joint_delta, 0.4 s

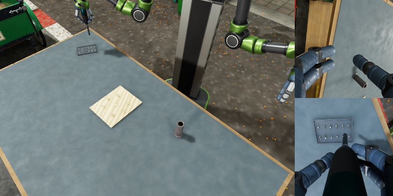R joints 78 12 107 21 -84 151, 223 -695 230, 2 -1 -100, -71 71 -2, 21, tips 0 -20 145, 12 19 146, -12 17 146. L joints 68 1 112 70 -86 114, 400 541 258, 54 -8 -84, 82 -16 55, 26, tips 0 22 146, 12 -21 147, -12 -21 147. Torso joints 698. Base. Camera 1194 251 992, -56 -28 -78, -44 90 0

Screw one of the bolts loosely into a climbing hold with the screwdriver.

R512527435589467348485t500522491i500483494m500484493 L500500500500500500501t500500500i500501500m500500500 B500500500
